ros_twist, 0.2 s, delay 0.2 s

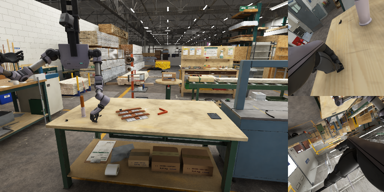R 578 -352 1377, 84 37 40, -28 92 -27, 96, tips 15 -12 123, 26 102 126, 5 106 125, -16 106 122, -40 103 103. L 472 165 777, 0 0 -100, -5 100 0, 0, tips 15 -42 124, 21 -54 125, 5 -54 125, -12 -43 56, -28 -40 51. Base. Camera 1930 224 1384, -93 27 -26, 28 96 0

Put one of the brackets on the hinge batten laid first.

right_twist: {linear: {x: 0.000, y: 0.000, z: 0.000}, angular: {x: 0.00, y: 0.00, z: 0.00}}
right_gripper: {position: 0.096}
right_thumb: {thumb_x: 0.000, thumb_y: 0.000, thumb_z: 0.000}
right_index: {index_x: 0.000, index_y: 0.000, index_z: 0.000}
right_middle: {middle_x: 0.000, middle_y: 0.000, middle_z: 0.000}
right_ring: {ring_x: 0.000, ring_y: 0.000, ring_z: 0.000}
right_little: {little_x: 0.000, little_y: 0.000, little_z: 0.000}
left_twist: {linear: {x: 0.001, y: 0.002, z: 0.075}, angular: {x: 0.00, y: 0.00, z: 0.00}}
left_gripper: {position: 0.000}
left_thumb: {thumb_x: 0.000, thumb_y: 0.000, thumb_z: 0.000}
left_index: {index_x: 0.000, index_y: 0.000, index_z: 0.000}
left_middle: {middle_x: 0.000, middle_y: 0.000, middle_z: 0.000}
left_ring: {ring_x: 0.000, ring_y: 0.000, ring_z: 0.000}
left_little: {little_x: 0.000, little_y: 0.000, little_z: 0.000}
cmd_vel: {linear: {x: 0.000, y: 0.000}, angular: {z: 0.00}}
